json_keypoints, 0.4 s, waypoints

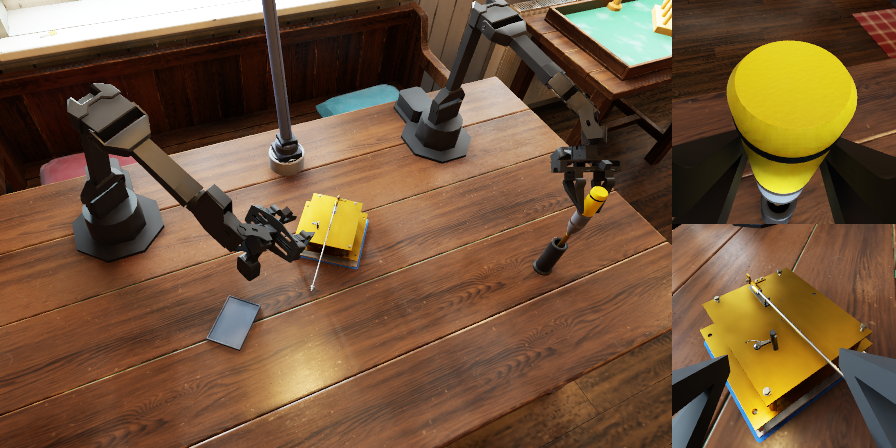R 325 -91 135, -28 78 -56, 94 34 0, 59. L 575 471 239, 73 -26 -64, -33 -94 1, 33. Camera 937 -359 1001, -54 31 -78, 42 91 7
{"right": {"points": [359.0, -184.7, 202.6, 287.8, -104.9, 135.1, 362.5, -77.7, 135.4]}, "left": {"points": [487.7, 502.7, 315.5, 566.0, 446.1, 239.5, 583.8, 496.5, 239.1]}}

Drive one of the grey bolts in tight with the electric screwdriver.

{"right": {"points": [359.7, -184.5, 202.1, 288.0, -105.7, 134.0, 362.3, -77.8, 134.4]}, "left": {"points": [479.2, 473.0, 369.2, 557.9, 421.1, 291.8, 573.2, 461.9, 292.2]}}
